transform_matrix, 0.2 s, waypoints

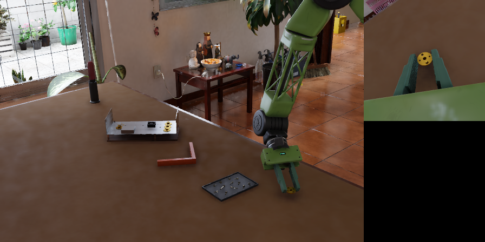R 726 91 26, -40 74 -54, 88 47 0, 28. Base. Camera 623 1214 725, 33 -86 -39, -94 -34 -4
matrix: -0.252 0.881 -0.401 0.726 0.473 0.474 0.743 0.091 0.844 -0.003 -0.536 0.026; gripper: 0.028
base: 0.000 0.000 0.000

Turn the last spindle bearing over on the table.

matrix: -0.314 0.881 -0.355 0.730 0.578 0.474 0.665 0.092 0.753 0.004 -0.658 0.034; gripper: 0.027
